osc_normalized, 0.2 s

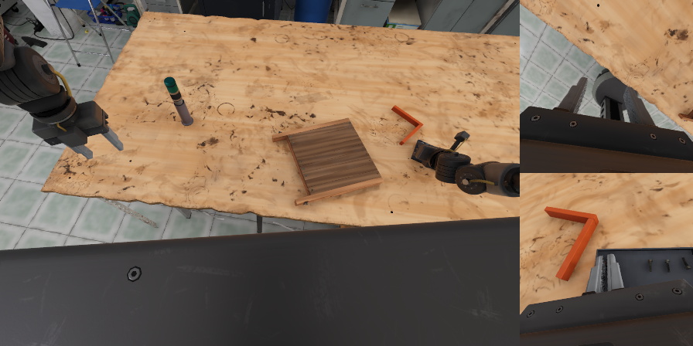R 524 -642 18, 73 -30 -61, -39 -92 0, 5. L 419 350 269, 0 0 -100, 26 -96 0, 60. Base. Camera 112 -4 721, 44 -3 -90, -6 -100 0

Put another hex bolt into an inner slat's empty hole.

[0.001, 0.006, 0.025, 0.000, 0.000, 0.000, 1.00, 0.000, 0.000, 0.000, 0.000, 0.000, 0.000, -0.09, 0.000, 0.000, 0.000]
